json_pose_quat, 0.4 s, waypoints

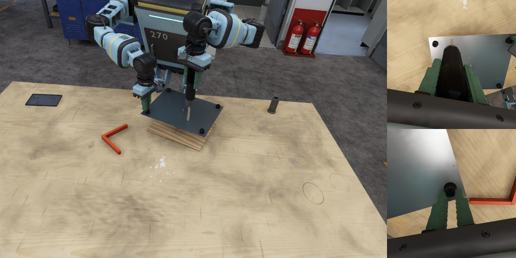R 534 45 141, 0 1 -100, 97 -26 0, 14. L 590 247 342, -1 0 -100, -42 -91 0, 33. Base. Camera 1400 411 837, -75 -13 -65, -25 96 10
{"right": {"position": [0.534, 0.045, 0.141], "rotation": [0.002, -0.794, -0.608, -0.002], "gripper": 0.014}, "left": {"position": [0.590, 0.247, 0.342], "rotation": [0.001, -0.976, 0.217, 0.003], "gripper": 0.033}, "base": [0.000, 0.000, 0.000]}

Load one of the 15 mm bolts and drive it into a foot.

{"right": {"position": [0.533, -0.108, 0.129], "rotation": [0.000, -0.766, -0.642, -0.002], "gripper": 0.010}, "left": {"position": [0.590, 0.246, 0.344], "gripper": 0.000}}
